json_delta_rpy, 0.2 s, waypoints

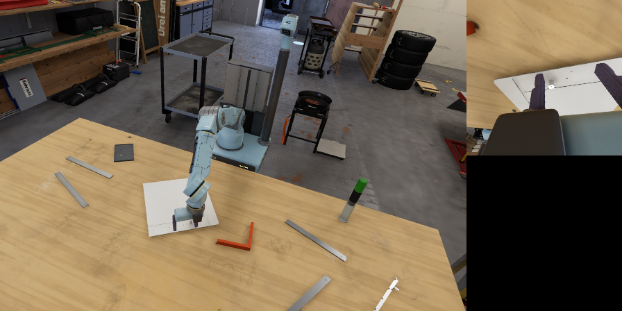R 722 81 801, 0 0 -100, 61 -79 0, 72. Base. Camera 1410 362 1691, -79 -19 -58, -32 94 12

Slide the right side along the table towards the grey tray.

{"arm": {"position": {"x": 3.6, "y": 4.6, "z": -14.3}}}
